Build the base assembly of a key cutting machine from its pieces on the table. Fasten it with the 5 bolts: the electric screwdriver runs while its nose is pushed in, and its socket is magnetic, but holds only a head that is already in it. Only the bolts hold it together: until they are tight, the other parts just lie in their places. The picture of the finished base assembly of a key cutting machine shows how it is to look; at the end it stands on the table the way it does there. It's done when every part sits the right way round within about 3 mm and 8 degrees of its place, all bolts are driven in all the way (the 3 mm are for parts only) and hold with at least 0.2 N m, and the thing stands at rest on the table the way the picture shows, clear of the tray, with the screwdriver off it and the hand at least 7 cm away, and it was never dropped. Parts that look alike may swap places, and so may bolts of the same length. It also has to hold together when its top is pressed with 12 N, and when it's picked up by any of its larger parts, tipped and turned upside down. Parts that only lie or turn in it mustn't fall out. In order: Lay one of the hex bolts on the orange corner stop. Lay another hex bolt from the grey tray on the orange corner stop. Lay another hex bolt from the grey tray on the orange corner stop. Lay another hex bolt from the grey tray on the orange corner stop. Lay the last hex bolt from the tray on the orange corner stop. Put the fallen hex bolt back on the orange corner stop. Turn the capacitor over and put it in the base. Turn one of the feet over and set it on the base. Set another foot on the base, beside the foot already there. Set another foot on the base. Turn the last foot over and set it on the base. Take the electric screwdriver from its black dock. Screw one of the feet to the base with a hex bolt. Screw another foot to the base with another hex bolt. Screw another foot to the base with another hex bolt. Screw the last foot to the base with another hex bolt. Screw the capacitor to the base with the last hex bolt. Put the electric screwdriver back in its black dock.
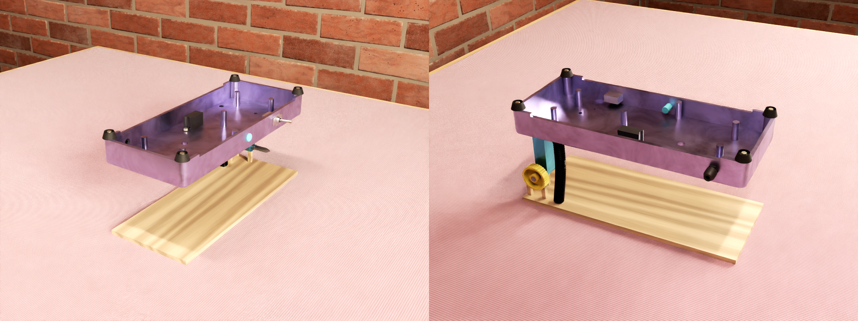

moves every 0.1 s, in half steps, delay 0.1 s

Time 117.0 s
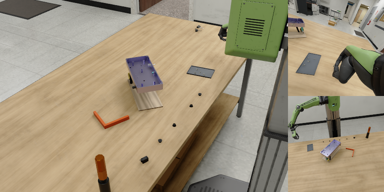C535 R611694652479595479421497562000t517539606i519551608m507544566r490542559e645601597

R501474464489468500500
R502474467489470500500
R503476469489474500500
R506480472491478501500
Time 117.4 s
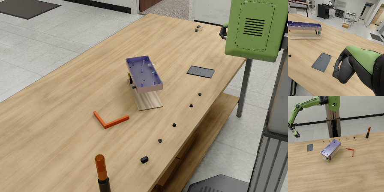C535 R612688644487593466407501538000t517539606i519551608m507544566r490542559e643597599

R504482478493482502500
R503486482494484500500
R500490487496490500500
hold
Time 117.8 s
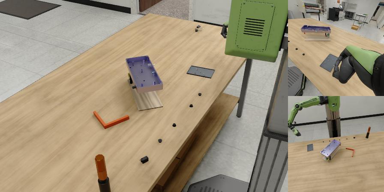C535 R614685639492591460403502524000t517539606i519551608m507544566r490542559e640594601

R501498498498500499500
hold
hold
hold
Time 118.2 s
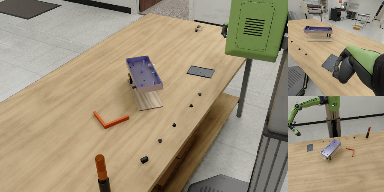C535 R614684638493591458402503522000t517539606i519551608m507544566r490542559e640594601

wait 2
R498500499 B500500503
R492500499 B500500509
R479498499500496500500t500502499 B500500517
R468496499503494499500 B500500525
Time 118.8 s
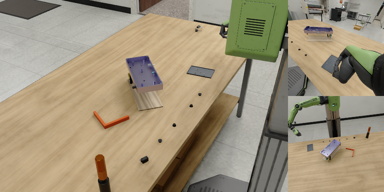C535 R610684638494591458402503520000t517539606i519551608m507544566r490542559e639594602

R462496499503494499500 B500500532
R459496495502494501500i501497498 B500500540
R462496494502494501500 B500500547
R465496491501494498500 B500500553
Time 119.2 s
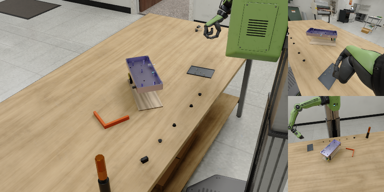C535 R585683637500591459400502505000t517539606i520551608m507544566r490542559e624592606

R467496490501496498500 B500500559
R471496491502496501500 B500500564
R474496490502496501500 B500500569
R479496488502496501500 B500500572
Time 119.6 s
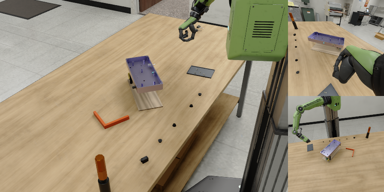C535 R550683629510591461402503482000t517539606i520551608m507544566r490542559e597590609

R481496489502496501500 B500500576
R483496489 B500500579
R487496489500498500500 B500500582
R491496490500498500500 B500500582
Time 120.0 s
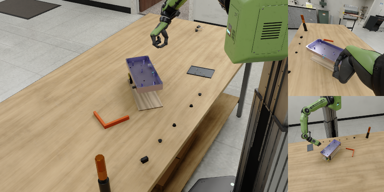C535 R513682610519592465409503458000t517539606i520551608m507544566r490542559e565588605

R494498493502498501500 B500500582
B500500582
B500500581
R502500501 B500500579
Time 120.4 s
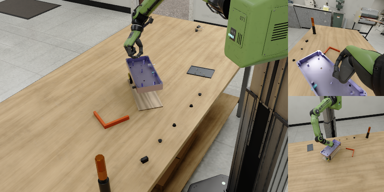C535 R486682587527592471422503438000t517539606i520551608m507544566r490542559e534587592

R505500504 B500500576
R507500509500502500500 B500500573
R508500514500504500500 B500500568
R509502516498504499500 B500500563
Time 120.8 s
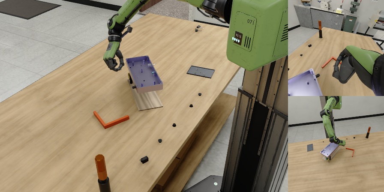C535 R462682555534592478440503420000t517539606i520551608m507544566r490542559e510588574

R509502521498504499500 B500500558
R507504522500504500500 B500500552
R508502524500504500500 B500500546
R508502529500504500500 B500500539
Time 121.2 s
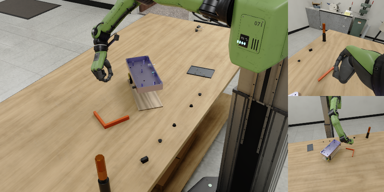C535 R453683535537591483452503412000t517539606i520551608m507544566r490542559e497589558

R509502533500506500500 B500500531
R510504536501506498500 B500500523
R510504536498506499500 B500500516
R509504538498506499500 B500500508
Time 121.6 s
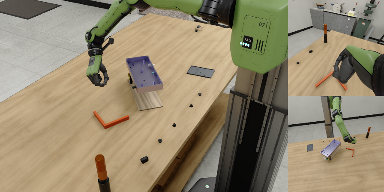C535 R450683529539591484456503410000t517539606i520551608m507544566r490542559e492591550

R507502533500506500500 B500500508
R504500512 B500500521
R495496474500496500500 B500500538
R489494443502490501500 B500500547
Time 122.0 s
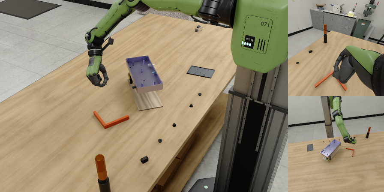C535 R449684526539591484458502409000t517539606i520551608m507544566r490542559e491593548

R492496448504492501500t501502499 B500500544
R500498483502498501500 B500500532
R506502530498504499500
R507504562498510499500
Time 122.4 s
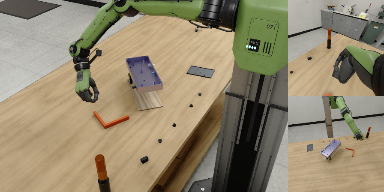C535 R444683501541591492473504404000t518539606i520551608m507544566r490542559e481591530

R504504563498510499500
R502502539498506499500
R501500513500504500500
R502500501
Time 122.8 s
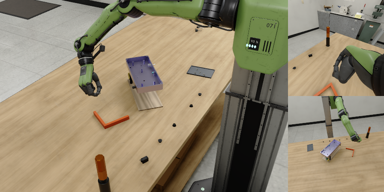C535 R444684512541591488467502406000t518539606i520551608m507544566r490542559e484594534

hold
hold
hold
hold
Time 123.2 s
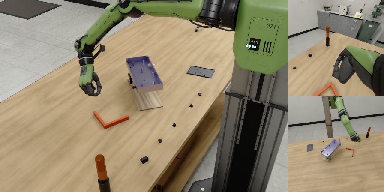C535 R445684512541591488466502406000t518539606i520551608m507544566r490542559e484594534

R501500498500500500500
hold
hold
hold
R500510504501504503500
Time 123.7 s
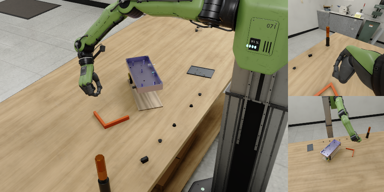C535 R445684512541591488466502406000t518539606i520551608m507544566r490542559e484594534

R501522509500510504500
R501536513502518507500
R501546520503522510500
R504556523502526511500
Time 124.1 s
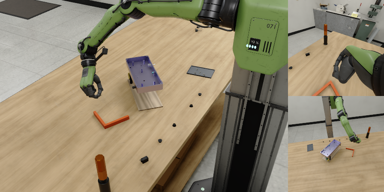C535 R445689514537592486459502409000t518539606i520551608m507544566r490542559e487597537

R507564522504530512500
R511568521507532511500
R516570519507532509500
R521570518507532509500
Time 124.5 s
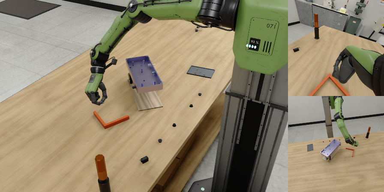C535 R446703518526595482440501420000t518539606i520551608m507544566r490542559e494604544

R523564519506530507500
R522556515507526505500
R521550512507524505500
R519540507506520502500
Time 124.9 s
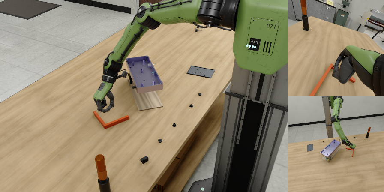C535 R451717522517597482424501435000t518539606i520551608m507544566r490542559e502612548

R518532504504516501500
R512520502504508501500
hold
hold
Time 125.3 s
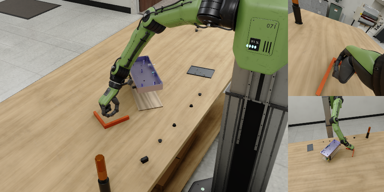C535 R454724524513598483417502445000t518539606i520551608m507544566r490542559e507617550

hold
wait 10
Ri500497498
hold
hold
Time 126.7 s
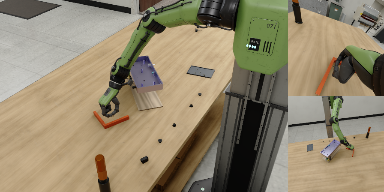C535 R454724524513598483417502445000t518539606i520551608m507544566r490542559e507617550

hold
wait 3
Rt500502500
hold
hold
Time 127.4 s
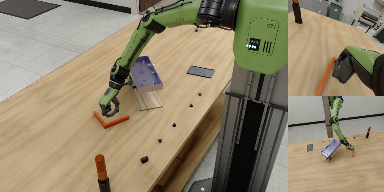C535 R454724524513598483417502445000t518539606i519551608m507544566r490542559e507617550

hold
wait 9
R501502498500502500500
R502506494
R501506492501502503500
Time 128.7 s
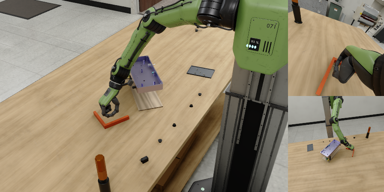C535 R454724523513598483416502445000t518539606i519551608m507544566r490542559e507617550

R501506492501502503500
R501506492501502503500
R499508491501502503500
R501508492501502503500
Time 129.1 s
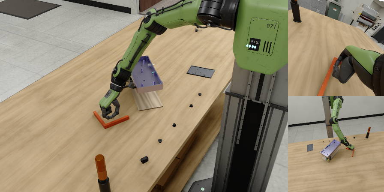C535 R454726522511598484416501446000t518539606i519551608m507544566r490542559e508619550

R503508493501502503500
R501508492
R501508492499502502500
R501508492499502502500
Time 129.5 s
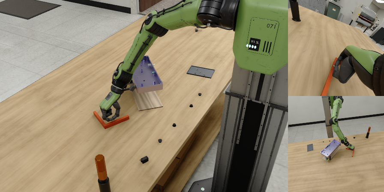C535 R454728520509598484415500448000t518539606i519551608m507544566r490542559e510621549

R501508492501502503500
R500506494
R500504496
hold
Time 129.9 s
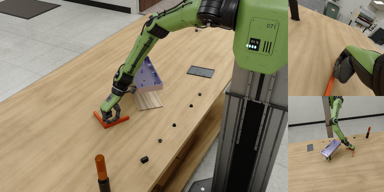C535 R454729519507599484414498449000t518539606i519551608m507544566r490542559e511623549

R500502500502500501500
R500502500
R501504498
R501504498500502500500
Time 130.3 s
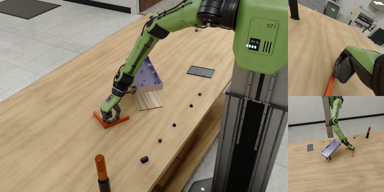C535 R454730518507599485414498449000t518539606i519551608m507544566r490542559e511623549

R500500500500500500500
hold
hold
hold
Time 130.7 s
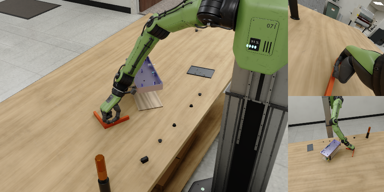C535 R454730518506599485414498449000t518539606i519551608m507544566r490542559e511624549

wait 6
Rt499502499
R499502502
R499502504502502501500i501496497
hold
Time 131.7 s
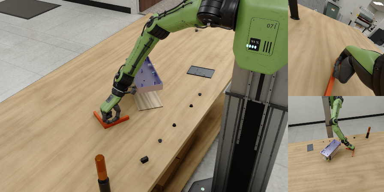C535 R454730519506599485414498449000t518539606i519551608m507544566r490542559e511624549

R499502504
R496502505t500502500
hold
hold
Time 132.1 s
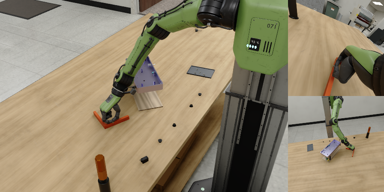C535 R454730519506599486414498450000t518539606i519551607m507544566r490542559e511624549

hold
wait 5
Rt499501500i500498499
Rt500501500i500499500
Rt500499500i500501500
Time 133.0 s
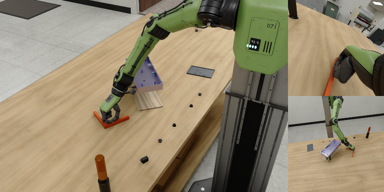C535 R454730519506599486414498450000t518539606i519551607m507544566r490542559e511624549

Rt500497500i500503500
Rt500496501i500504500
Rt500496501
hold
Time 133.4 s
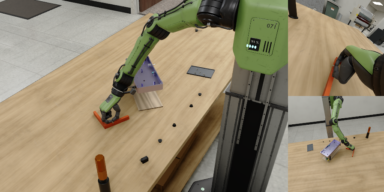C535 R453730519506599486414498450000t518538605i519553607m507544566r490542559e511624549

Rt500497501i499502501
Rt500497501
hold
Ri500502501
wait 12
Rt500499501i499501502
hold
hold
hold
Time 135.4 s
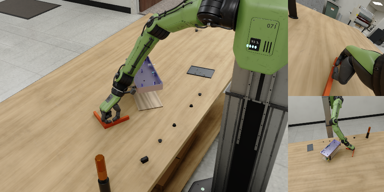C535 R454730519506599486414498450000t518535606i519555608m507544566r490542559e511624549

hold
R502502501
hold
hold
Rt500500501
hold
Ri500502501
hold
hold
hold
Ri500501501
Rt500499500
hold
hold
hold
Ri500501501
hold
hold
hold
hold
hold
Ri499501501
hold
hold
hold
Rt500500501
Ri500500501
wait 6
Rt500500501
hold
Rt500501501i500501500
hold
hold
hold
hold
Rt500499501i500499500
hold
hold
hold
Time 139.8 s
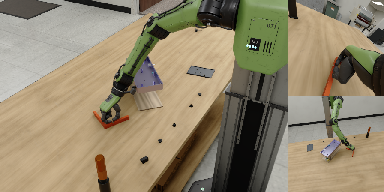C535 R454730519506599486414498450000t518536606i519555607m507544566r490542559e511624549

hold
Rt500498501
hold
hold
hold
Ri500501500
hold
hold
hold
hold
hold
hold
Ri500500501
hold
Rt501499501
hold
hold
hold
Rt500499501
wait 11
Ri499500500
hold
hold
hold
Rt500500501
hold
hold
hold
Ri500500501
Rt500499501
hold
hold
hold
hold
Ri500501500
hold
hold
hold
Rt499499501
hold
hold
hold
Rt500498501
hold
hold
hold
Ri500500501
hold
hold
hold
hold
hold
Rt500499501
hold
hold
Ri500501501
hold
hold
hold
Rt501499501
hold
hold
hold
hold
hold
Rt500500501
hold
Ri499501500
hold
Ri499501500
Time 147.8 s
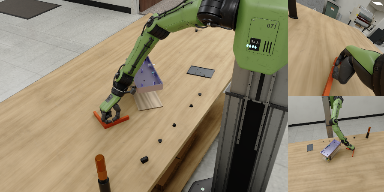C535 R454730520506599486414498450000t518536606i519556607m507544566r490542559e511624549

R500496500500498500500t500496502i499506500m500500502r500499502
R497482501499492497500i499507500m500499505r500499504
R496468500500484496500t500497500i499504500m500499505r500499505
R495458502500478496500t500500499i500500501m500500505r500499504
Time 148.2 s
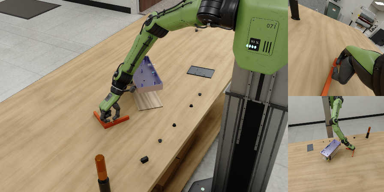C535 R453727520508599486416499446004t518533608i518562607m507544570r490541562e510622549

R493454502496474494500i500498500m500500502r500499503
R492450505494470493500m500500502r500500502
R492448505495468492500i500499500
R495444502495468492500
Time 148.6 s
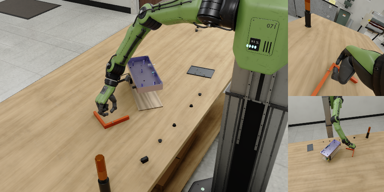C535 R452717521515598486429501430003t518533606i518560608m507543573r490540566e503613549

R498444499493466489500
R501442498493466489500
R501442496494468487500
R503444497494472487500
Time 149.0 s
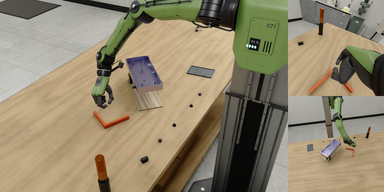C535 R451705521526596487449502414003t518534606i518560608m507543574r490540566e495604545

R504450495496474488500
R506456496498478489500
R506462496497480490500
R505468498496484492500
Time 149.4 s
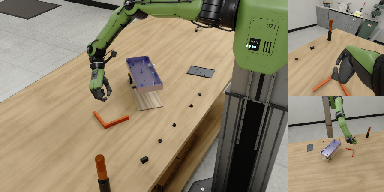C535 R452694520536593490466503406003t518534606i518560608m507543574r490540566e489598540

R503476497498490493500
hold
R503496499
hold
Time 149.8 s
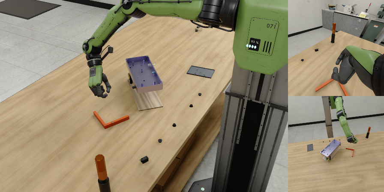C535 R453690520541591491473503404003t518534606i518560608m507543574r490540566e487596538

R502500501500500500500
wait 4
B492500500
B478500500
B464500500
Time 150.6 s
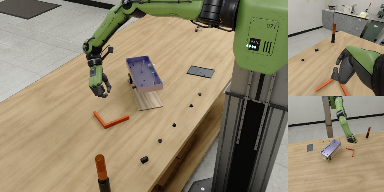C535 R453690521541591492473503404003t518534606i518560608m507543574r490540566e488596539

B458500500
B462500500
B475500500
B489500498
